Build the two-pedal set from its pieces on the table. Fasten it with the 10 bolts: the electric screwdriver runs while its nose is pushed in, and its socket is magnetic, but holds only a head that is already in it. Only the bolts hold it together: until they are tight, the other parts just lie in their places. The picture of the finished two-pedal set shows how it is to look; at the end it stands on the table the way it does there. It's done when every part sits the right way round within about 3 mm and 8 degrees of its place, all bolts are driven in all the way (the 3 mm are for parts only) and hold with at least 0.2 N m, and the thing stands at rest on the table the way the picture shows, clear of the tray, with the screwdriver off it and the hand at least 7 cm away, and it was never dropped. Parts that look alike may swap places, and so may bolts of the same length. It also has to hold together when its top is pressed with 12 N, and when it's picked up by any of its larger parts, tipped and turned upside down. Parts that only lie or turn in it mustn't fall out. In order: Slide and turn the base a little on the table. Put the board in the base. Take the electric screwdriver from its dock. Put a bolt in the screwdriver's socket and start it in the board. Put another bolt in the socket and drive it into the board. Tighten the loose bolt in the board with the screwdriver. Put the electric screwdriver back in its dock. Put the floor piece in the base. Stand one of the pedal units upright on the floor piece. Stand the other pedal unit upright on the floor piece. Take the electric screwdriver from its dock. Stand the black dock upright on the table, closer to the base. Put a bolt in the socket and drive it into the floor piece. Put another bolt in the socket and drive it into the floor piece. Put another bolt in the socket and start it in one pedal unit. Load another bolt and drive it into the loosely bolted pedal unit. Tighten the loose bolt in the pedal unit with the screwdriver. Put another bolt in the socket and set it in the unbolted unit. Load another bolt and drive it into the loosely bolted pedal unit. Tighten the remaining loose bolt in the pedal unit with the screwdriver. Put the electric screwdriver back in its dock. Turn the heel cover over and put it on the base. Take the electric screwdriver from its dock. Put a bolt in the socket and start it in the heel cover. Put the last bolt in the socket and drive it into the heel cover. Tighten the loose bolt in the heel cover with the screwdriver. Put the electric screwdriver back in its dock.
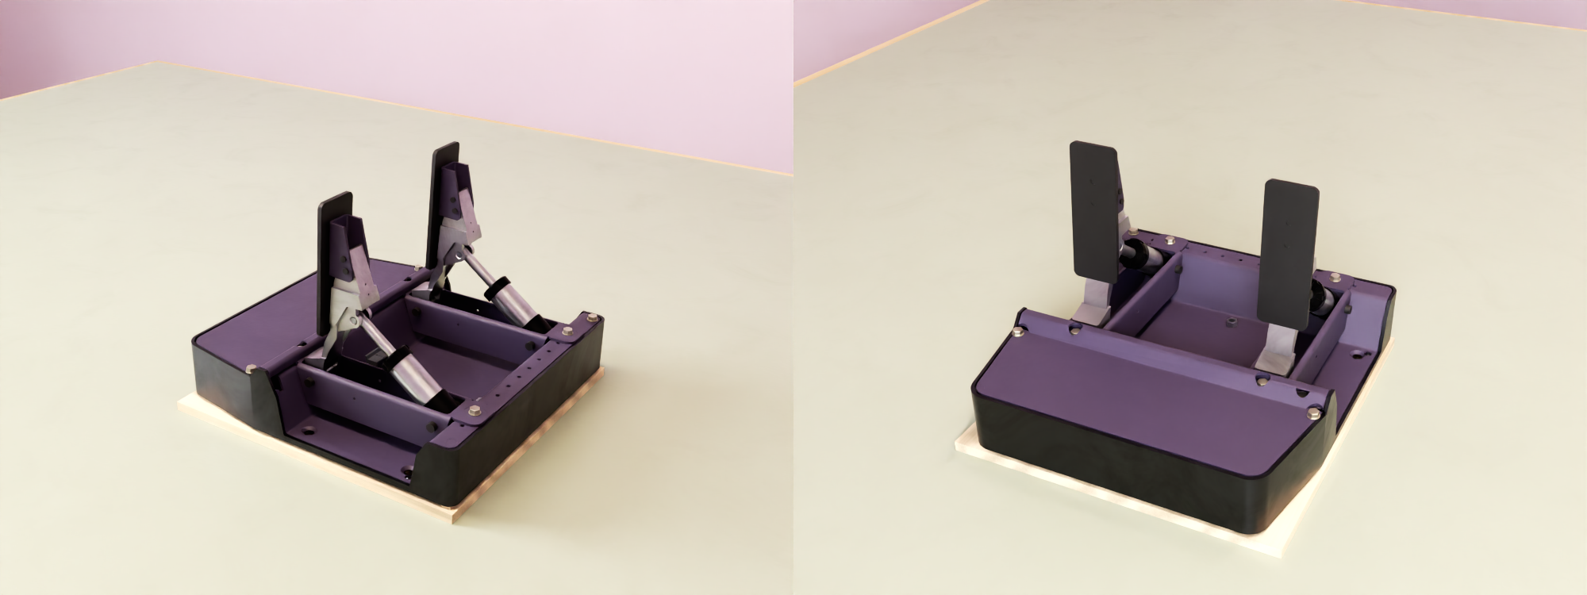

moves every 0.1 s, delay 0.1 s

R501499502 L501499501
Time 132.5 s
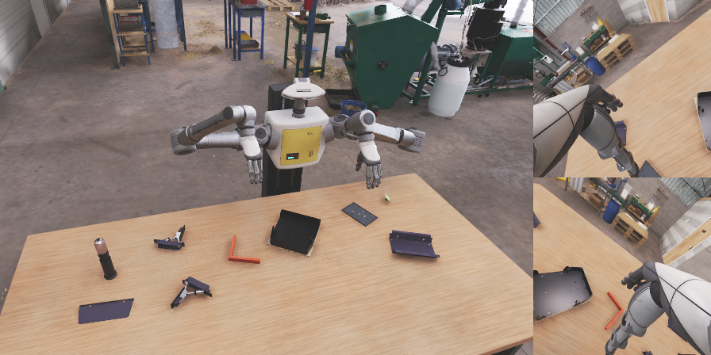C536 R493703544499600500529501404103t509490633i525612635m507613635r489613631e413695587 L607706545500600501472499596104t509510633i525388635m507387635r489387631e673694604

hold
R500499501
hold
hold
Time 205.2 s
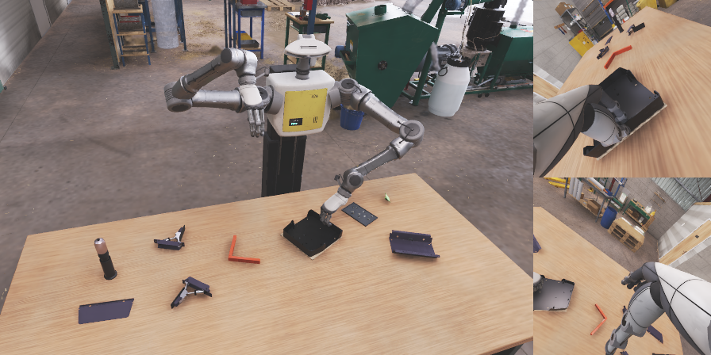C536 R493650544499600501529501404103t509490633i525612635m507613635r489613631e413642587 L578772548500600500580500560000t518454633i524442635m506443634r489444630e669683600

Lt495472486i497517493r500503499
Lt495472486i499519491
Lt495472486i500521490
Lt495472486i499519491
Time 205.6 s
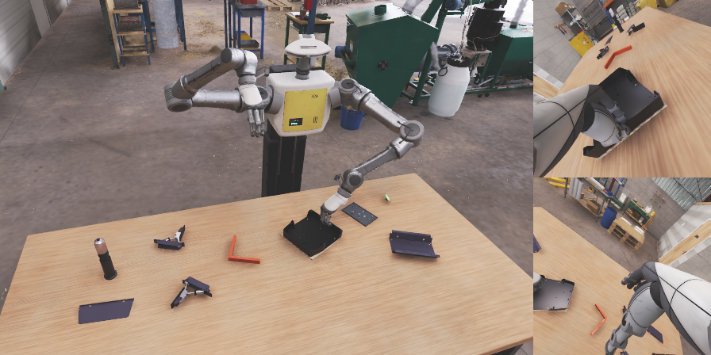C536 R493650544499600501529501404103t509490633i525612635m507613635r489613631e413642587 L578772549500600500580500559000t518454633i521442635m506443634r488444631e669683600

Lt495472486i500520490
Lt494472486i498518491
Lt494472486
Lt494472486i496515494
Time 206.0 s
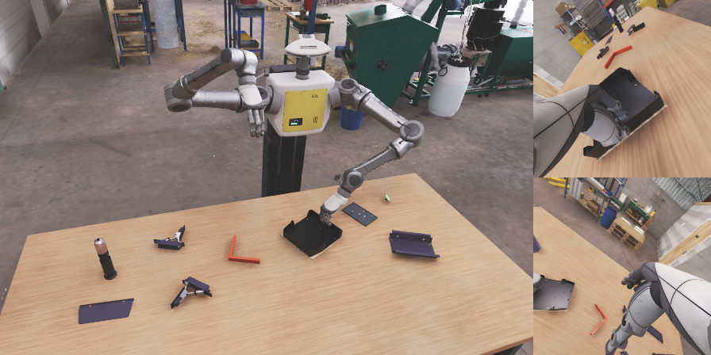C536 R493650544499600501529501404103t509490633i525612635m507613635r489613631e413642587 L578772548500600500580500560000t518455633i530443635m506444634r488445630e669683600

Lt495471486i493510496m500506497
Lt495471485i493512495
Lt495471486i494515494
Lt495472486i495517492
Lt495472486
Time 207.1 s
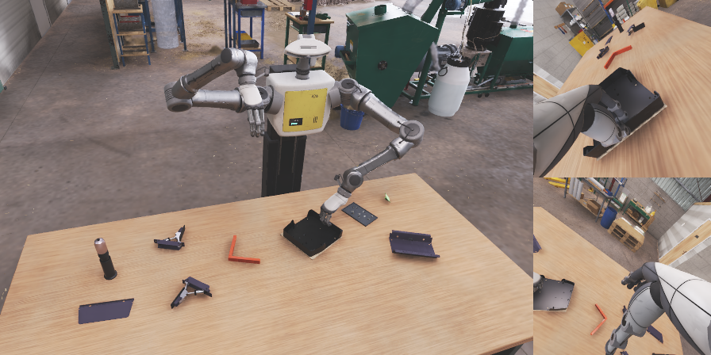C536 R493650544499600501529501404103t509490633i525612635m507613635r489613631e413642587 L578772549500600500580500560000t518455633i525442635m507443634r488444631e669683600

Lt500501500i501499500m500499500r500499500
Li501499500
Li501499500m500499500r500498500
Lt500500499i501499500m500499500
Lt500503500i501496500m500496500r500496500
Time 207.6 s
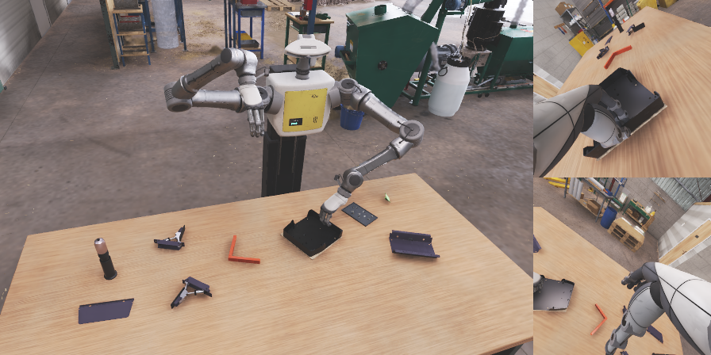C536 R493650544499600501529501404103t509490633i525612635m507613635r489613631e413642587 L578772549500600500580500560000t517457634i527440635m507441634r488443631e669683600

Lt499508500i500492500m500492500r500491500
Lt498511501i499491500m500491501r500491500
Lt499508501i498494500m500493501r500491501
Li498498500
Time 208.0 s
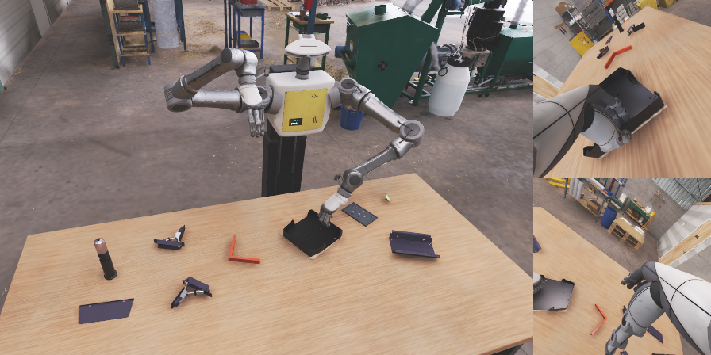C536 R493650544499600501529501404103t509490633i525612635m507613635r489613631e413642587 L578772549500600500580500560015t516464634i527433635m507434635r488435631e669683600

hold
hold
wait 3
L500498501
L500495501
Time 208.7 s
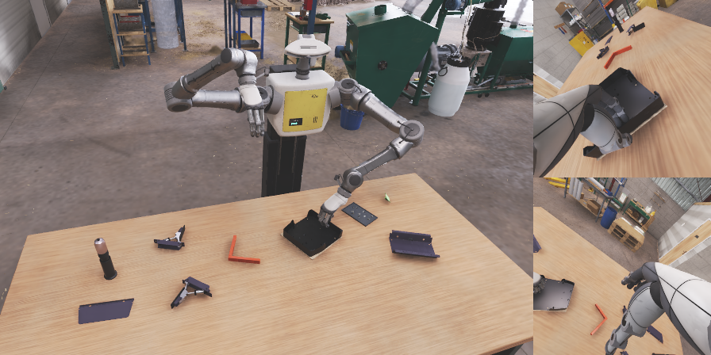C536 R493650544499600501529501404103t509490633i525612635m507613635r489613631e413642587 L578772549500600500580500560022t515468634i525430635m507431635r488430632e669683600

L500491501
L501486501
L501481501
L500476501
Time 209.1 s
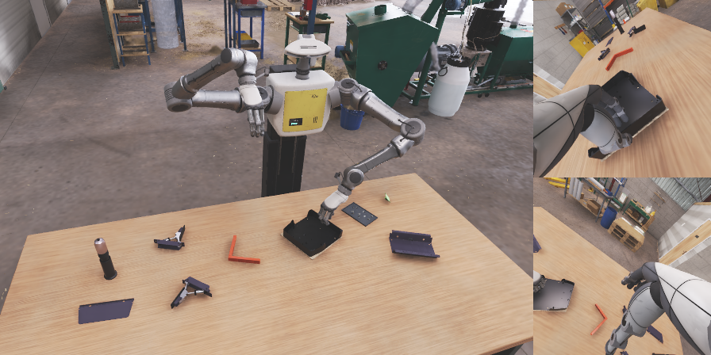C536 R493650544499600501529501404103t509490633i525612635m507613635r489613631e413642587 L578768548500600500580500560022t515468634i525430635m507430635r488430632e669681600

L500475501e500475495
L500479501
L501485501
L500491501
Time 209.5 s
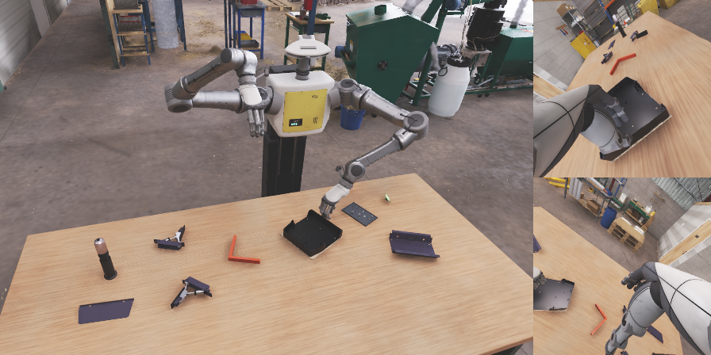C536 R493650544499600501529501404103t509490633i525612635m507613635r489613631e414643587 L577759548500600500580500560022t515468634i525430635m507430635r488430632e670672599

hold
hold
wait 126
L501497502
L501493502
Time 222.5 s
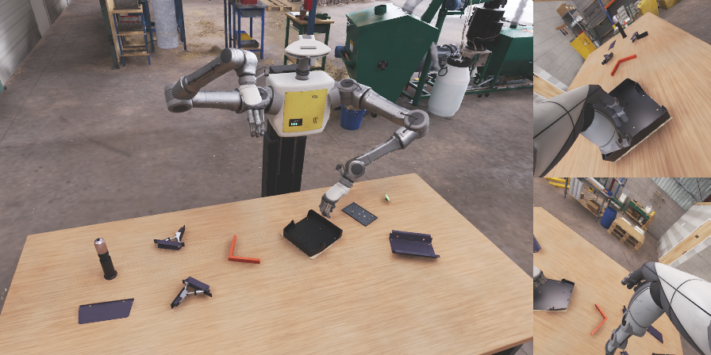C536 R493650544499600501529501404103t509490633i525612635m507613635r489613631e414643587 L577757548500600500580500560022t515468634i525430635m507430635r488430632e670670599

L501487502
L500481502
L500476501
L501474501
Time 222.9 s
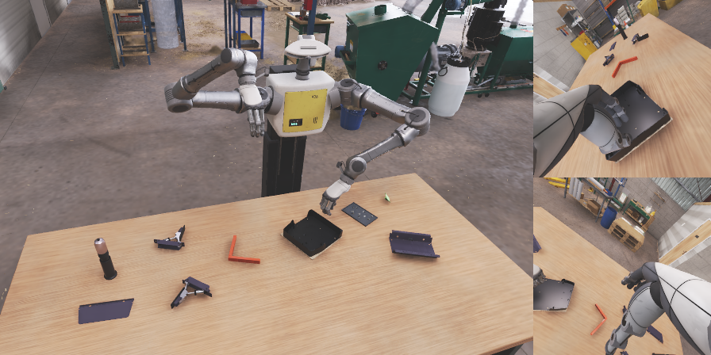C536 R493650544499600501529501404103t509490633i525612635m507613635r489613631e414643587 L577753549500600500580500560022t515468634i525430635m507430635r488430632e671666599

L501477502
L501484502
L501490501
hold
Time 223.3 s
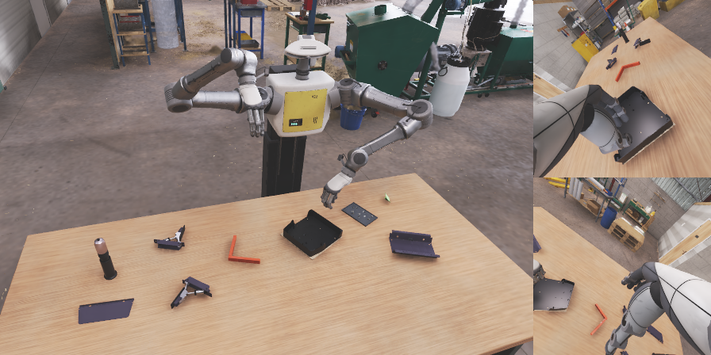C536 R493650545499600501529501404103t509490633i525612635m507613635r489613631e414643587 L578743549500600500580500560022t515468634i525430635m507430635r488430632e671657600

hold
hold
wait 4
L500499500
L499497498499499501500
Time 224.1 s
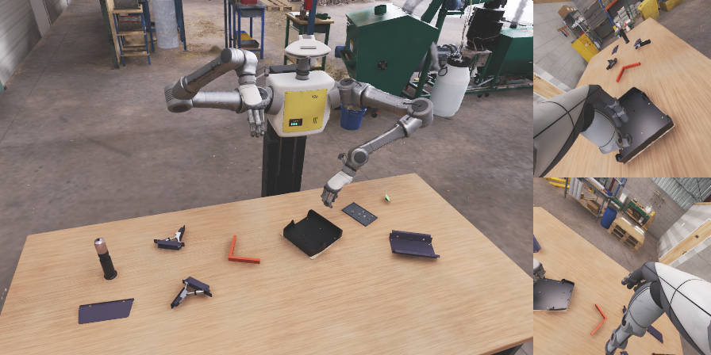C536 R493650544499600501529501404103t509490633i525612635m507613635r489613631e414643587 L578743549500600500580500560022t515468634i525430635m507430635r488430632e671657599

L498493496498499501500e502508501
L498490493497498502500e504515503
Re501500498 L498486489496496502500e505520504
L500483486496495502500e506526507
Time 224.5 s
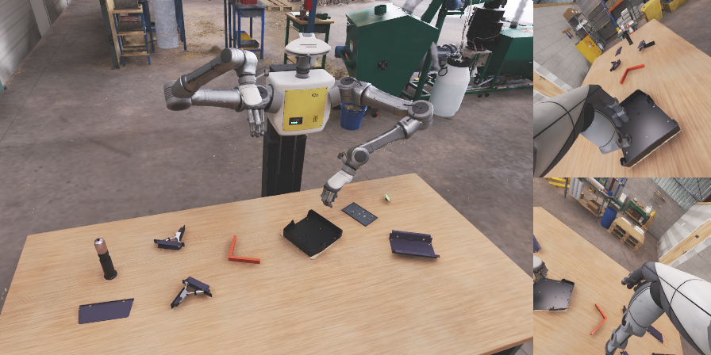C536 R493650544499600501529501404103t509490633i525612635m507613635r489613631e413641588 L576740546498600497579503561022t515468634i525430635m507430635r488430632e672660600

Re503506495 L505480484496493503500e508531510
L512475481495492503500e509532513
L520476482495490502500e510537516
L529474483495489502500e509538519
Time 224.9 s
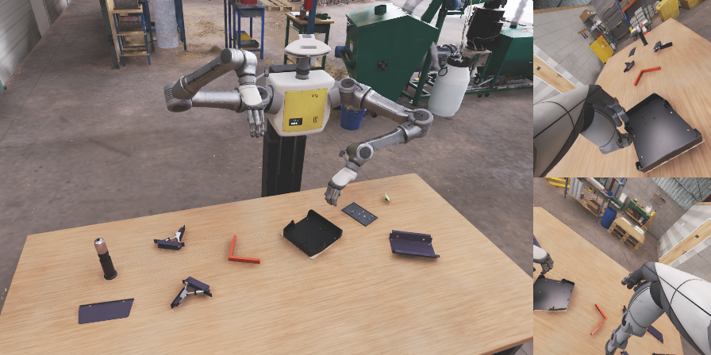C536 R493650544499600501529501404103t509490633i525612635m507613635r489613631e413643587 L580729536494599490570511570022t515468634i525430635m507430635r488430632e676675606

L539475486497487501500e509540523
L550477489498486501500e509539526
L560481494499485500500e509538529
L568484499500484500500e508537532
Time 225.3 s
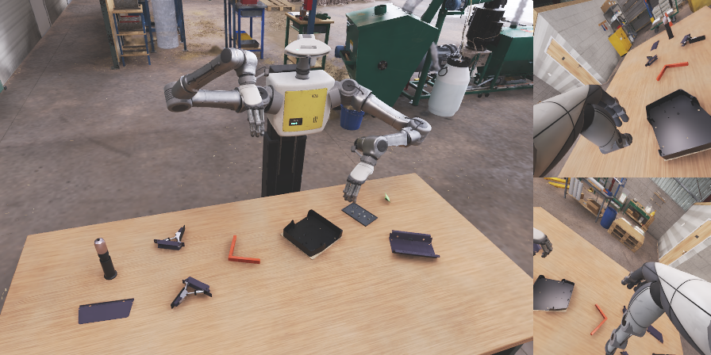C536 R493650545499600501529501404103t509490633i525612635m507613635r489613631e413642587 L596721531494599487557514581022t515468634i525430635m507430635r488430632e680687614

L573487506502484499500e506534533
L575492514504485499500e505531533
L574496521505485499500e504528533
L571498526505486498500e503524533
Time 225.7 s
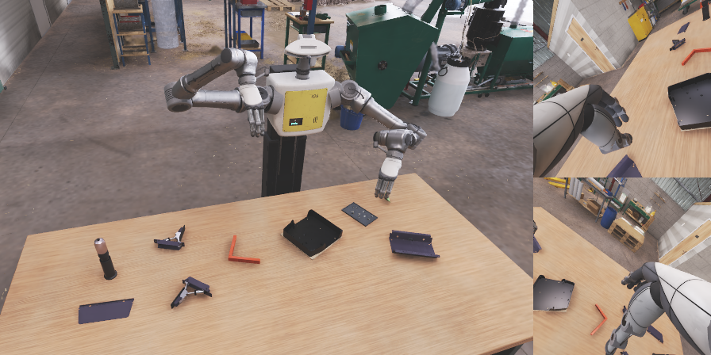C536 R493650545499600501529501404103t509490633i525612635m507613635r489613631e413643587 L631716534497599490536511593022t515468634i525430635m507430635r488430632e685704632

L565500530505488498500e502520530
L558502531506489498500e501516527
L549502529506491499500e501512522
L540501526505493499500e500509518
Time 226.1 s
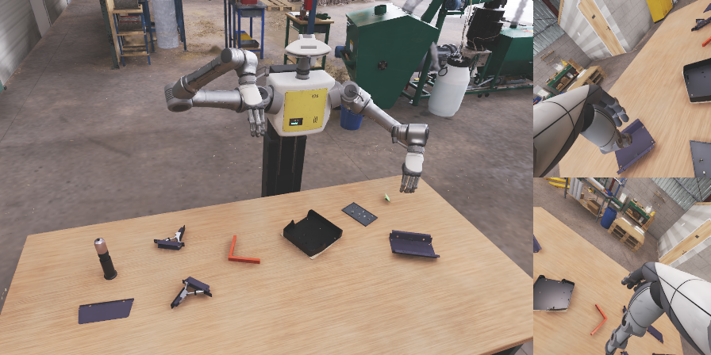C536 R493650545499600501529501404103t509490633i525612635m507613635r489613631e413642587 L656716546499600497521504598022t515468634i525430635m507430635r488430632e686711645

L529502521504494499500e500507513
L518501515503496498500
L508500508
hold
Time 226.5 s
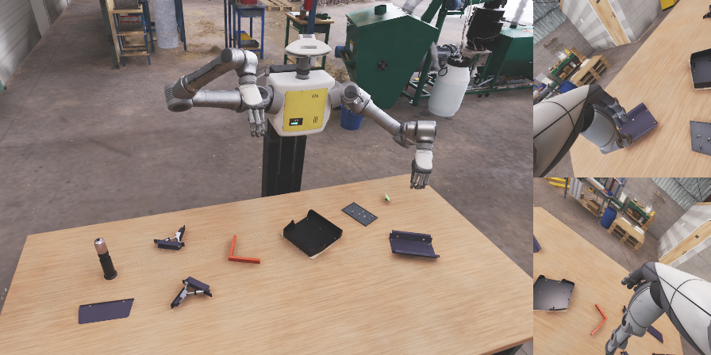C536 R493650545499600501529501404103t509490633i525612635m507613635r489613631e413643587 L665717552500600500515500599022t515468634i525430635m507430635r488430632e686713649

hold
hold
hold
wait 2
B499502500
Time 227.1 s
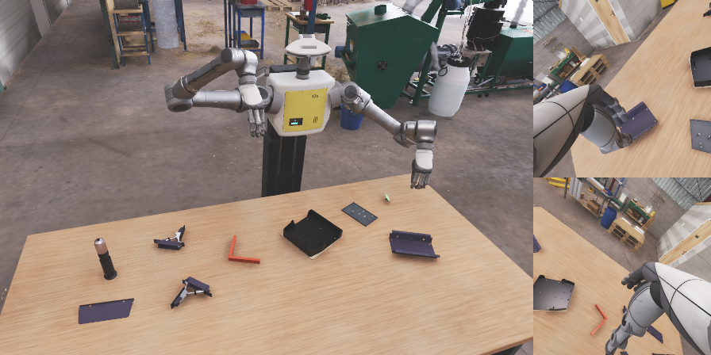C536 R493650545499600501529501404103t509490633i525612635m507613635r489613631e413643587 L665717552501600501515499599022t515468634i525430635m507430635r488430632e687713650

B497508500
B493518500
B488529499
B484539499
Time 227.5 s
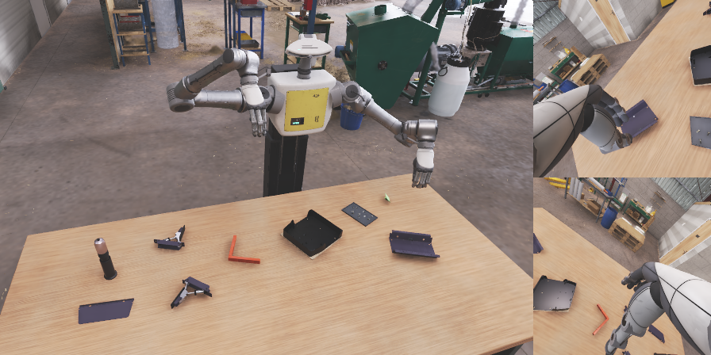C536 R496650547500600501529501404103t509490633i525612635m507613635r489613631e416642589 L669717554501600501515499599022t515468634i525430635m507430635r488430632e690713652

B481548500
B478555500
B476559499
B475562499
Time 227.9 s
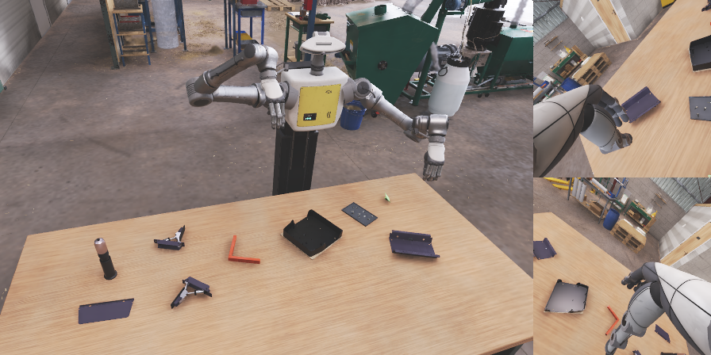C536 R517650564499600501529501404103t509490633i525612635m507613635r489613631e438642607 L690717571501600501515499599022t515468634i525430635m507430635r488430632e711713669

L500499501 B474564500
B475562500
B477558499
B479553499
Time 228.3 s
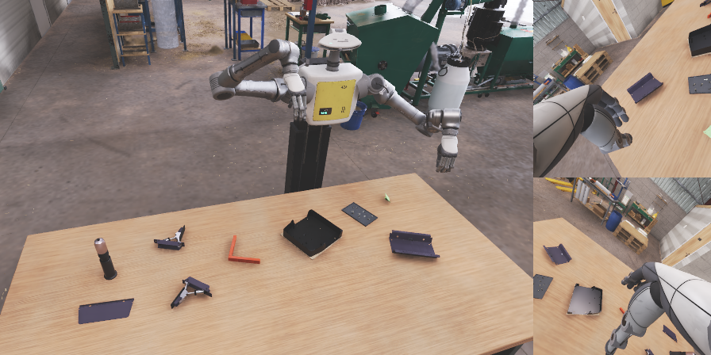C536 R537649580499600500529501404103t509490633i525612635m507613635r489613631e454643620 L709717587501600500515499599022t515468634i525430635m507430635r488430632e728712682

B481546500
B485537500
B489527500
B494516500
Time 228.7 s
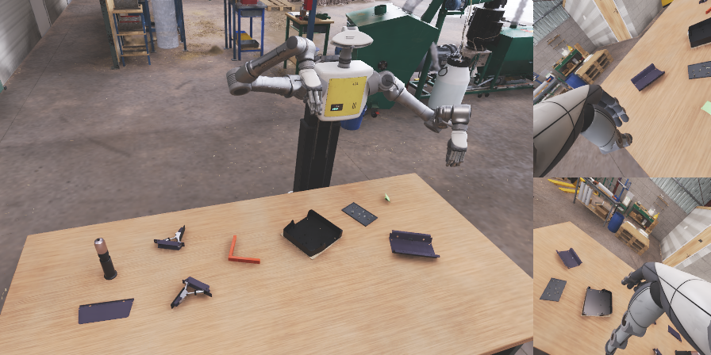C536 R553649593499600500528501404103t509490633i525612635m507613635r489613631e473643635 L725717599500600500515500599022t515468634i525430635m507430635r488430632e747713696

hold
hold
hold
hold
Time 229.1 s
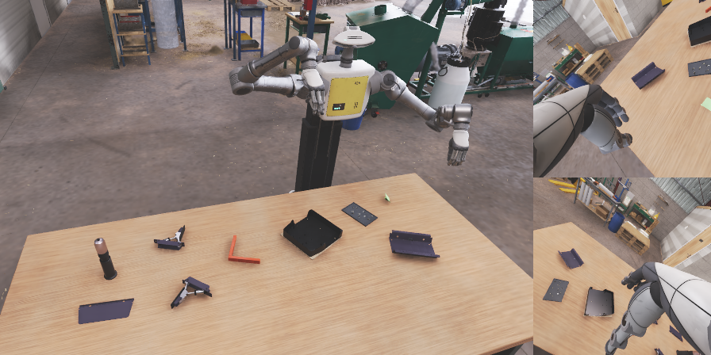C536 R553650593499600501528501404103t509490633i525612635m507613635r489613631e474643636 L726717599501600501515499599022t515468634i525430635m507430635r488430632e748713697

hold
hold
hold
hold
